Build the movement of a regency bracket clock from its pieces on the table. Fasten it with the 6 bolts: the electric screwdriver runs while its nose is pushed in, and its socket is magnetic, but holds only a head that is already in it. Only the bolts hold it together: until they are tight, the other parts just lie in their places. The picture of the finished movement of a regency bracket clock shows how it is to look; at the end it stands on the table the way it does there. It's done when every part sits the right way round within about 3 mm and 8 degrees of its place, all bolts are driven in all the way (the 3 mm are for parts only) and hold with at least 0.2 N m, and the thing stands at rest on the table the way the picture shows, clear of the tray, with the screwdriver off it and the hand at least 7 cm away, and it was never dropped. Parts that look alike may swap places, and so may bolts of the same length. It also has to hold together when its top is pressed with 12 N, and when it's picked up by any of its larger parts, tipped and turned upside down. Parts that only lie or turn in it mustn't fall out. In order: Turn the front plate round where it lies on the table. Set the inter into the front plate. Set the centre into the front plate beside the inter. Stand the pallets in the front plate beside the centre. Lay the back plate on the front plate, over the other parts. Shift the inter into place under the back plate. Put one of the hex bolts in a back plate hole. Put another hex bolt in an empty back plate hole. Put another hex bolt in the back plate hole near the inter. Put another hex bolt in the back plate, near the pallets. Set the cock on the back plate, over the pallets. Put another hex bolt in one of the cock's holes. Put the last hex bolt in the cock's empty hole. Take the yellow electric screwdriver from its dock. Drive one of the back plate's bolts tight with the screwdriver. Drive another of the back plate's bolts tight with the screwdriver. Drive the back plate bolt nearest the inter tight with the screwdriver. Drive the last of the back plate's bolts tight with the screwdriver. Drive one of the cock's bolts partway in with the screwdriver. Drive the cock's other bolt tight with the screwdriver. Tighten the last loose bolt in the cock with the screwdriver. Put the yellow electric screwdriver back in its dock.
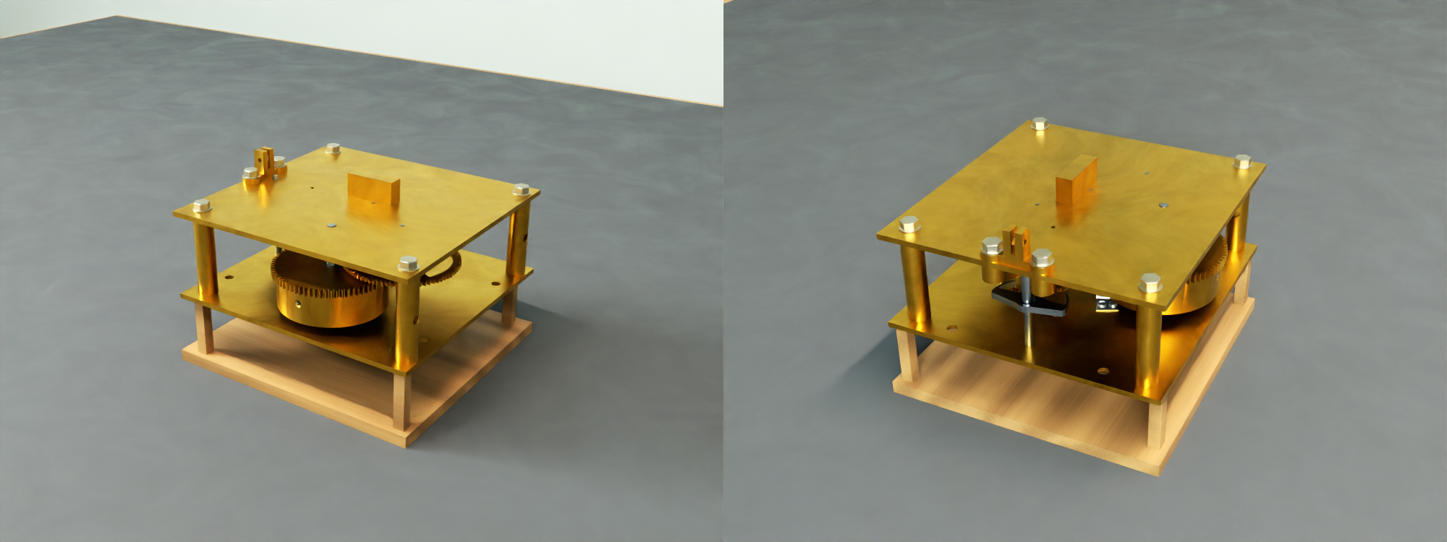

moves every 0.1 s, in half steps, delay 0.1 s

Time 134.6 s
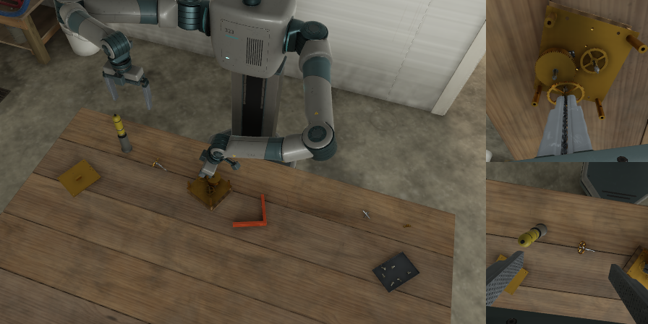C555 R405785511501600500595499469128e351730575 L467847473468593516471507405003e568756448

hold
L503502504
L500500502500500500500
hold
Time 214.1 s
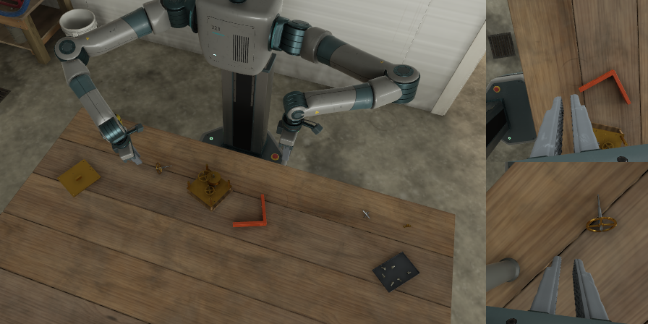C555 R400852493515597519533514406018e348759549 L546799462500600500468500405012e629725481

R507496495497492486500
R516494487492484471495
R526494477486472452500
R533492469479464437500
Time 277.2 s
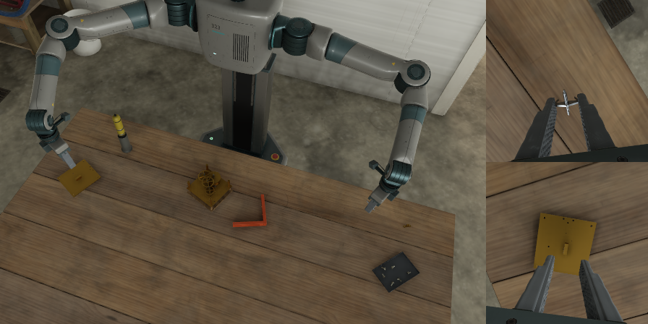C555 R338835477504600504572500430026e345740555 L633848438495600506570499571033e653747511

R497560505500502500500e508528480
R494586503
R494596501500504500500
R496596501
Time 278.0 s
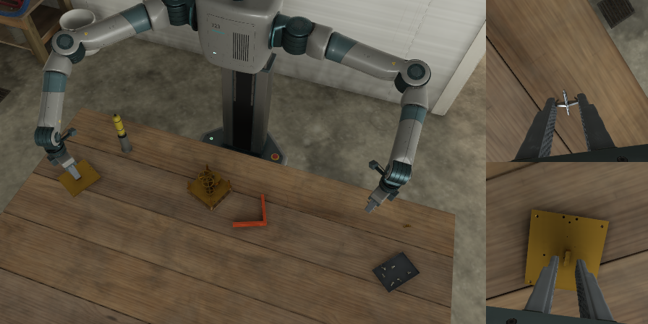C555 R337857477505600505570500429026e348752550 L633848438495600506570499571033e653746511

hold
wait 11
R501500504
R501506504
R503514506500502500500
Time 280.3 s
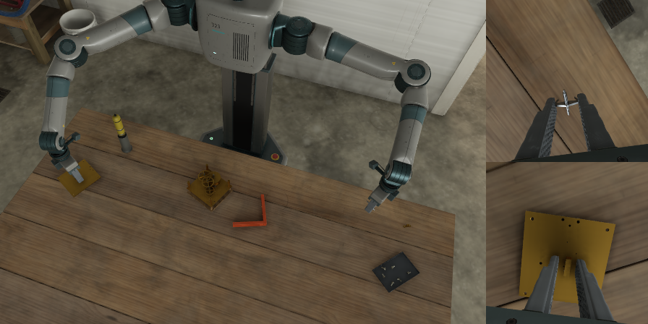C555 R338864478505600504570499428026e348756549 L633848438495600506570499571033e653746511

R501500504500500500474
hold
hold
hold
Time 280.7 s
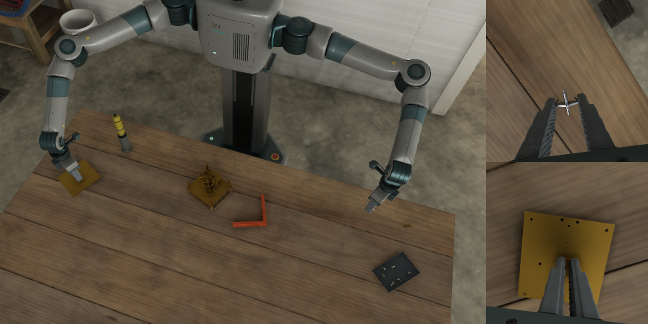C555 R338864478505600504570499428007e348756549 L633848438495600506570499571033e653746511

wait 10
R498494502
R500476502
R500456502
R500432498e493460504
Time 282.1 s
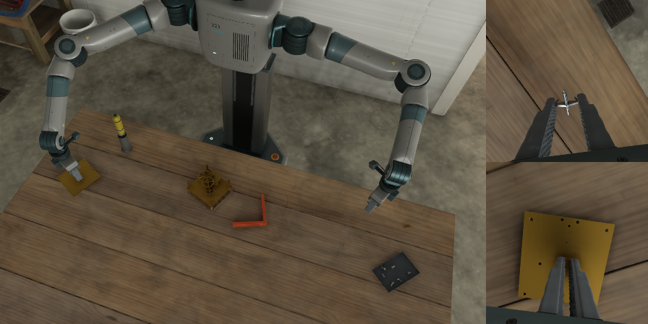C555 R338863478505600504570499429007e348756550 L633848438495600506570499571033e653746511

R502420498
R500426500 L500498502
R501442504
R499466504
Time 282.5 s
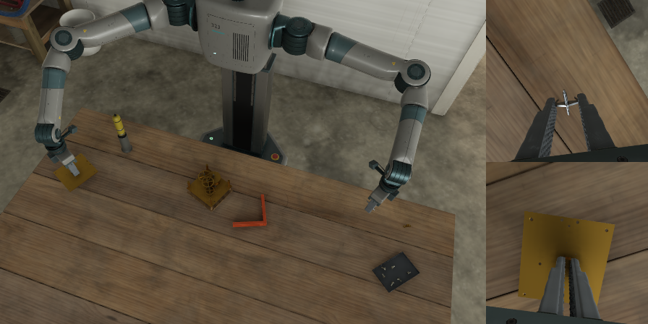C555 R338852478505600504570499428007e346749552 L633848438495600506570499571033e653746511

hold
hold
hold
hold
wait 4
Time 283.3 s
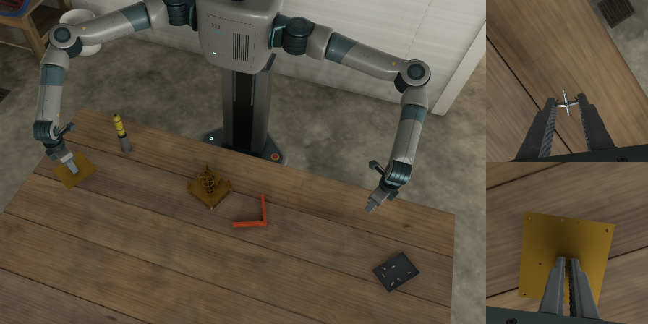C555 R338850478505600504570499428007e346747553 L633848438495600506570499571033e653746511

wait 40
L494496503
L471490506505500505500
L441482512510498510500
L405476517515496515500
L380472520520496518500
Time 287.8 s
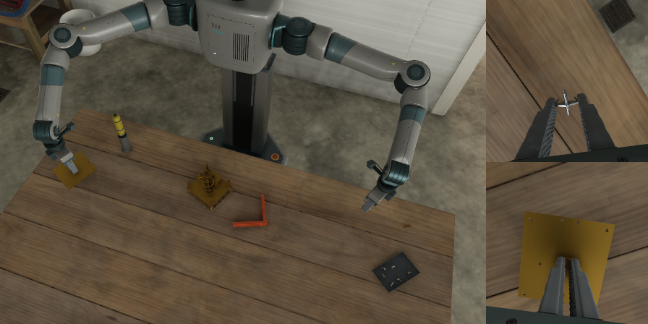C555 R338850478505600504570499428007e346747553 L628847439492599508570499572033e652746510

L365470520522496520500
L359468518523496522500e466500443
L357468518522496520500
L355470520520494520500
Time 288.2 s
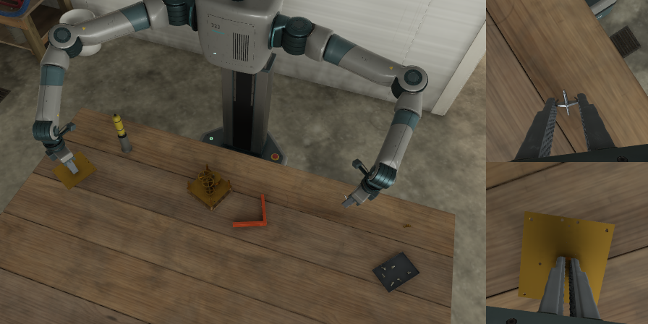C555 R338850478505600504570499428007e346747553 L607843442482596519568498573033e649747504

L353472521520496520500
L354472523520496520500e458504441
L355472520522496520500
L355472518522496518500
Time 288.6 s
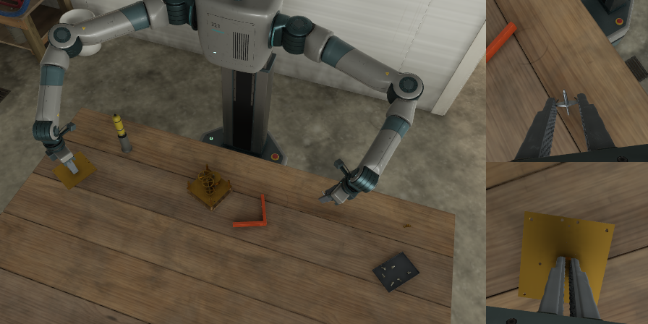C555 R338850478505600504570499428007e346747552 L584839445471591530566497575033e644747496

L354474516522496518500
R500494502 L352476517520496518500e440512434
L354476516520496520500
L357478518520496520500
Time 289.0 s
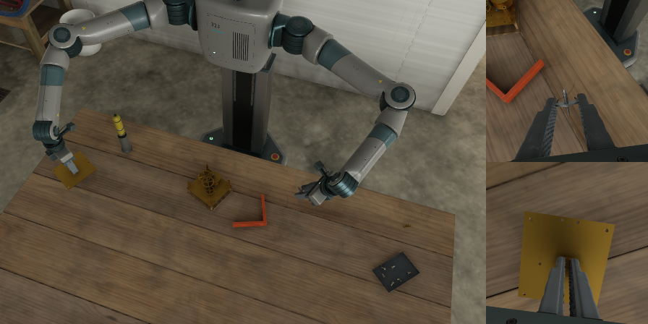C555 R338850478505600504570499428007e346747553 L560835447462584539565494575033e635748486

L357480520522496520500
L356486522522494518500e427524439
L356488522524496520500
L355490520524496520500
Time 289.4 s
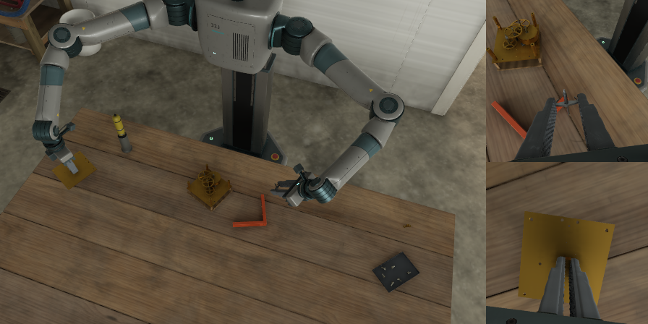C555 R338850478505600504570499428007e346747553 L537832450453574548564491576033e625751477

L355494518525496522500
L355502518525496522500
L356512522527494523500e402562456
L358522522529494523500
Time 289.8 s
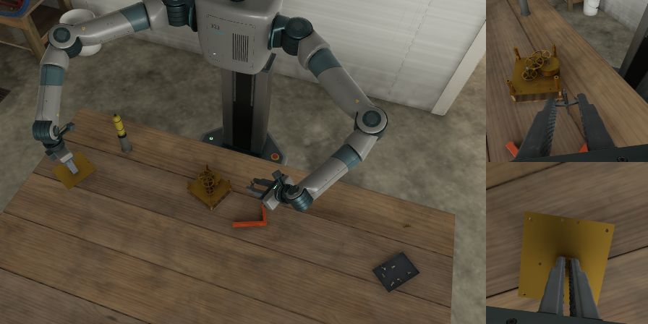C555 R338850478505600504570499428007e346747553 L514832452445561557564488576033e612758468

L367532520531494524500e398604477
L381542515529496523500e399630495
L407548512524496520500e414634509
L433550509517498513500
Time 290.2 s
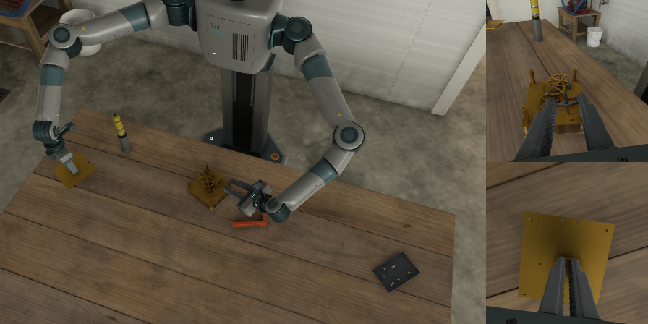C555 R338850478505600504570499428007e346747553 L493837455437543564565483574033e597772463

L461550508
L481542506503498504500
L494528503
hold
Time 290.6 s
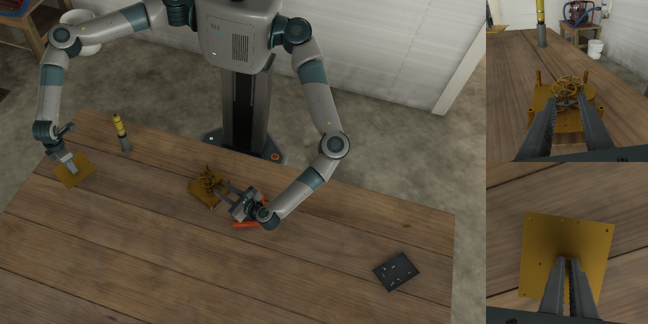C555 R338850478505600504570499428007e346747553 L486845456435537566565482574033e587785465

hold
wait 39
L501500504
L499510504498498500500
L497522507
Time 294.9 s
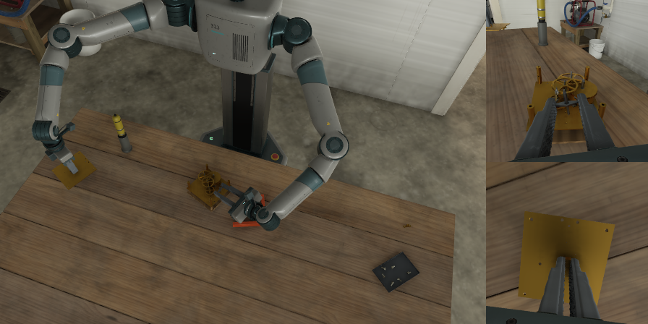C555 R338850478505600504570499428007e346747553 L486846456434537566564482574033e587787465

L495530507496496503500
L495532507496496503500
L497526505
L501516504
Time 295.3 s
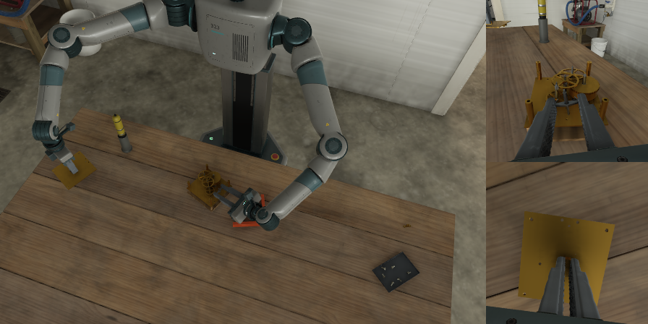C555 R338850478505600504570499428007e346747553 L485851457433537564563484576033e586789467

L504508501
hold
hold
L504500501
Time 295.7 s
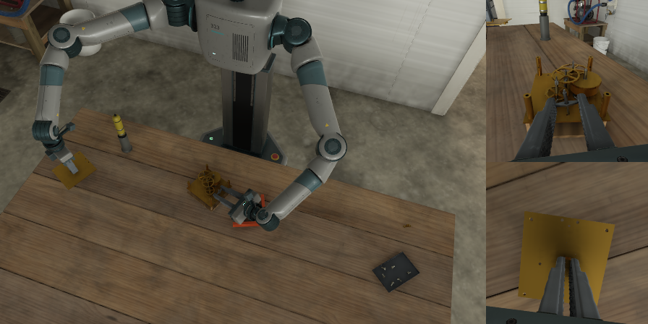C555 R338850478505600504570499428007e346747553 L485853457432537563563484576033e586790467

hold
hold
hold
L502500502
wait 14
L502500502498500500500
L502498502
L502500502
L500502500
hold
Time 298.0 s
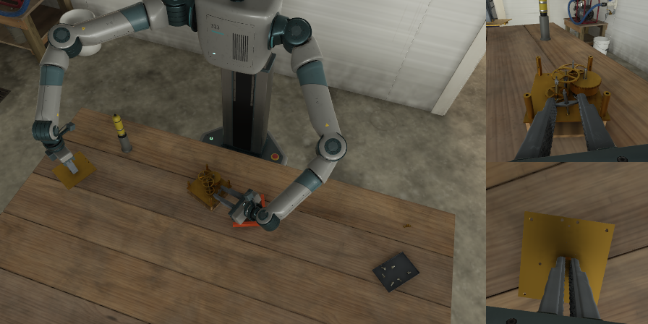C555 R338850478505600504570499428007e346747553 L485853457432537563563485576033e586790467

L498502498
hold
L498502498
L498502498
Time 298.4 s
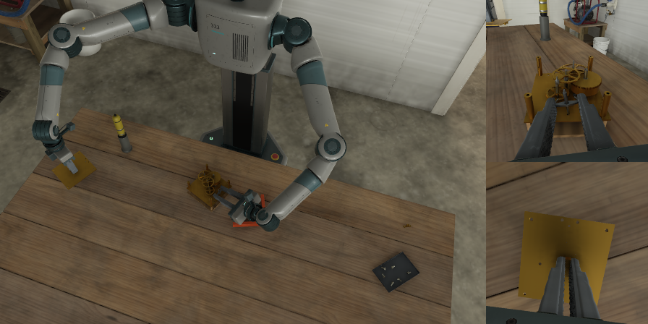C555 R338850478505600504570499428007e346747553 L485853456432537564563485576033e586791467

hold
L500500500496500501500
L502498502494500503500
hold
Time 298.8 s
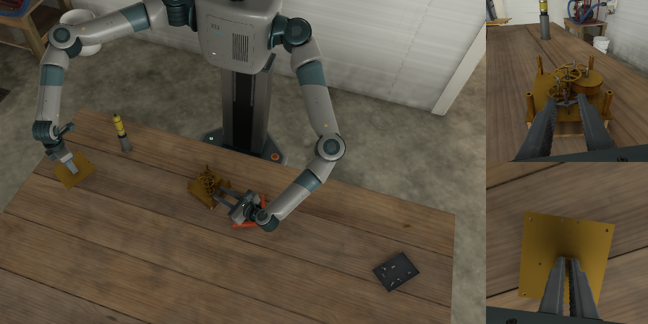C555 R338850478505600504570499428007e346747553 L484853456433538564563485576033e585791467

L504500501495500505500
L504500501496500503500
hold
hold
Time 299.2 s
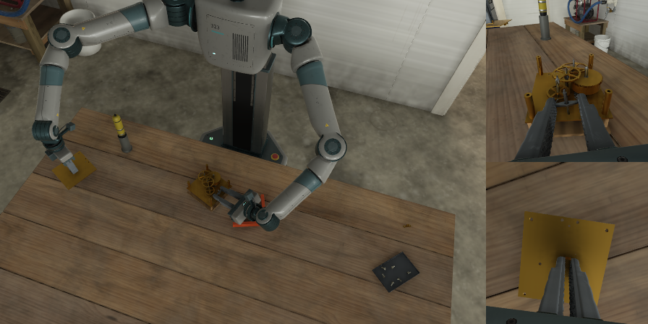C555 R338850478505600504570499428007e346747553 L484853456432538563564488576033e586791467

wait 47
R506494501500502500500 L502500502498500498500
R526492499500510502500 L502500502491500498500
R553488498500518502500 L503500504483500497500
R587482497501528504500 L501502504475502495500
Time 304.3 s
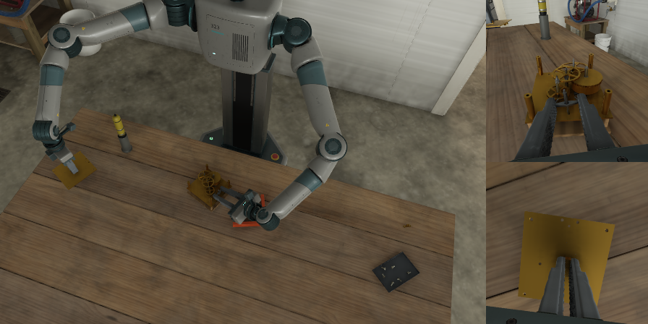C555 R339850478505600504569499427007e346747553 L484853456432539562563489576033e587791467

R613478496503536504500 L501502506472502493500
R632472496502540502500e511472475 L501502506474502493500
R640470497502542502500 L501500506479502496500e513480495
R640466495500542502500e517470464
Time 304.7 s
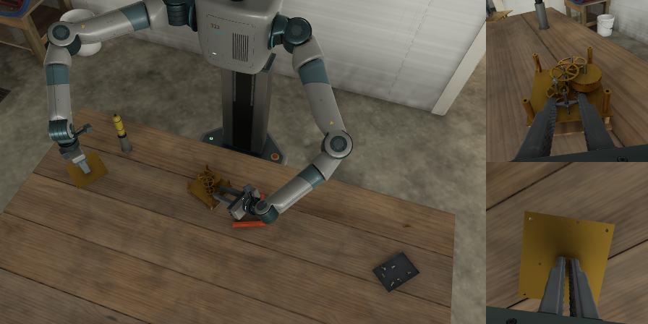C555 R354848477503600504555501417007e346744552 L484854457434549556564497577033e591787467

R636468498500540502500
R630466497500540502500
R626468498500538502500
R626470500500538502500e532478447
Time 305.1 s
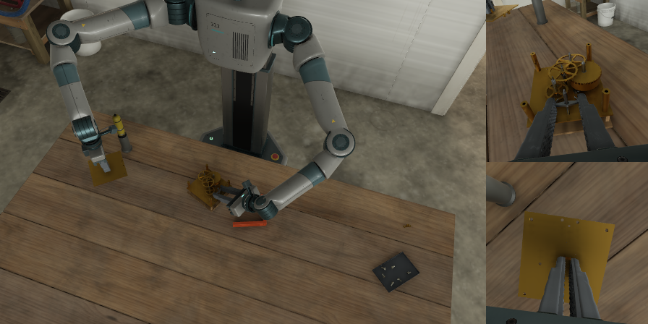C555 R375843476502600503535502406007e348739547 L484854457435553554564501577033e592784467

R628468499500538502500
R632470498500538502500
R634468496501540504500
R638470495501540504500
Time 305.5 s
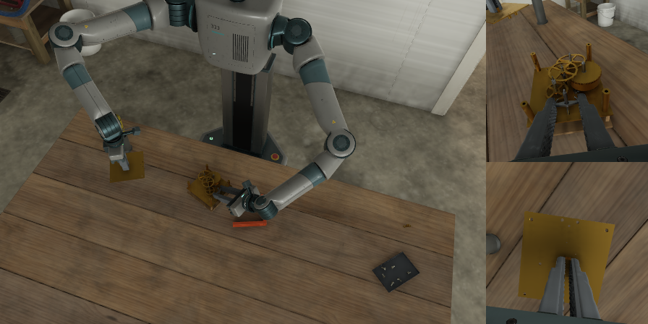C555 R395839475501600503514502401007e353736539 L484854457435553554564501577033e593785467

R638470495500540502500e562482421
R637472493500540502500
R635474494500540502500
R636478496500542502500e578488421
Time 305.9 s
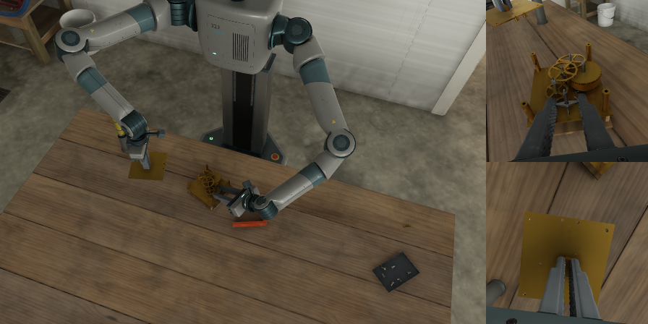C555 R417834474500600503492503400007e362732527 L484854457435553554564501576033e592785467

R636480496498542502500
R637482491498544502500
R637488489499546504500
R632498486499550504500e606504426
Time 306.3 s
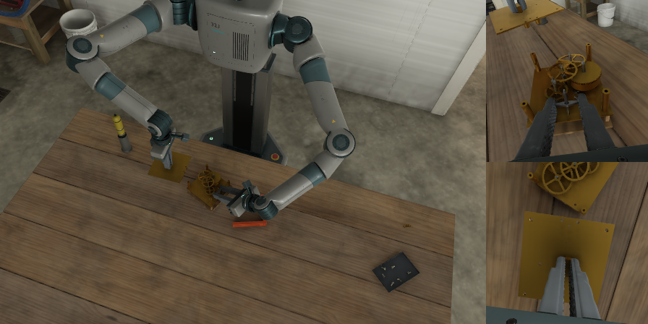C555 R438832473499600503469502405007e375730515 L484854457434553554564501577033e592784467

R623504484499550504500
R607508485496546503500
R587508487496538503500
R571516488498526500500 L500500502498500498500
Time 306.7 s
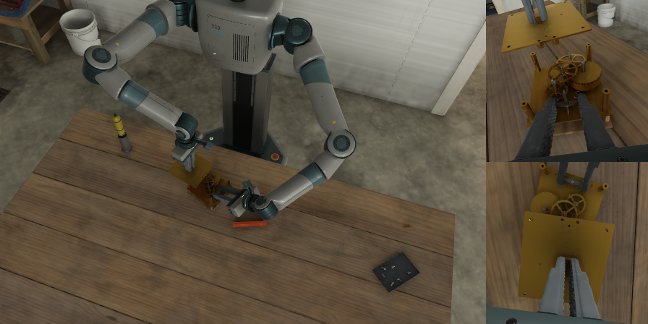C555 R458832470497600503445501417007e392731504 L484854457434552554564501577033e592785467

R560524482
R545532481
R531530482
R516520489
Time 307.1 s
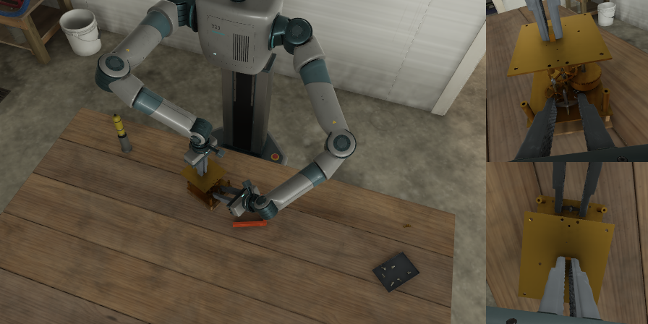C555 R469836467497600503435500424007e401735499 L484854457435553554564502577033e593785467

hold
hold
hold
hold
hold
